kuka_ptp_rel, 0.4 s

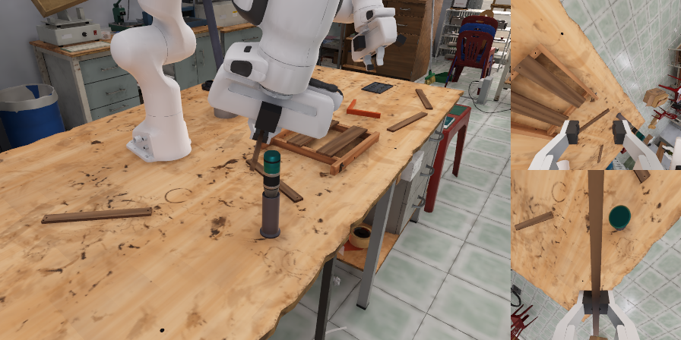R joints -6 19 -18 98 0 82 -143, 592 -591 290, -32 2 -95, 83 49 -27, 7. L joints 23 2 10 137 13 12 -108, 553 41 276, 38 -32 -87, 67 -56 50, 38. Camera 935 -1072 560, -51 70 -50, 80 59 0

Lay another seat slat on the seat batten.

R: PTP_REL {A1 4.67, A2 4.38, A3 2.92, A4 -7.26, A5 3.90, A6 11.36, A7 17.50}
R: GRIP(4.2)
L: PTP_REL {A1 0.06, A2 0.68, A3 0.04, A4 -0.17, A5 -0.28, A6 -0.51, A7 0.27}
